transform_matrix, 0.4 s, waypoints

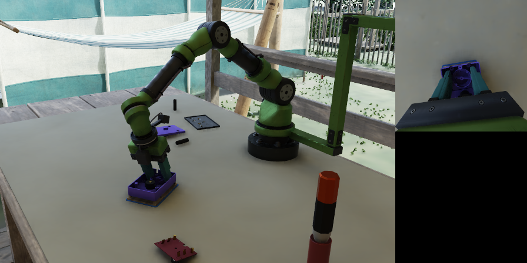R 442 6 36, -32 -10 -94, -55 83 10, 43. Camera 923 906 548, -53 -77 -35, -83 56 1
matrix: -0.768 -0.551 -0.325 0.442 -0.551 0.828 -0.102 0.006 0.325 0.101 -0.940 0.036; gripper: 0.043

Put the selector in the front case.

matrix: -0.781 -0.554 -0.288 0.442 -0.527 0.833 -0.170 0.007 0.334 0.019 -0.942 0.031; gripper: 0.033
